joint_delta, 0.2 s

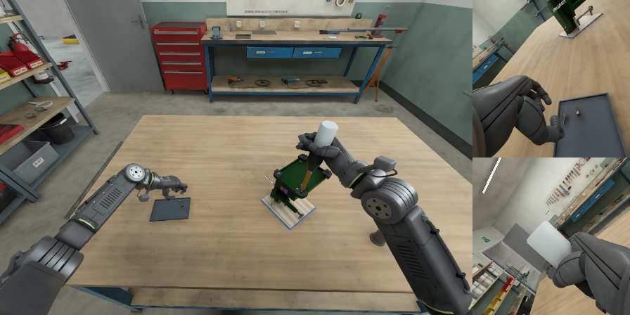R joints 3 39 0 134 51 -32 89, 486 -157 390, 34 94 4, 94 -35 3, 0, tips 15 42 99, 17 45 104, 4 35 100, -10 40 102, -24 57 92. L joints 37 36 -38 63 88 -61 -57, 566 236 42, -5 -15 -99, -55 83 -10, 12, tips 14 -22 90, 15 -57 92, 5 -37 62, -8 -33 55, -18 -33 50. Torso joints 756. Base. Camera 136 0 671, 72 0 -69, 0 -100 0

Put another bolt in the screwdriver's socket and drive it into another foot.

R500501501503499496502500t508525482i499472483m500500499r500499500l500499500 L525473494440493501387501t500500500i500500500m500500500r500500500l500500500 B500500500
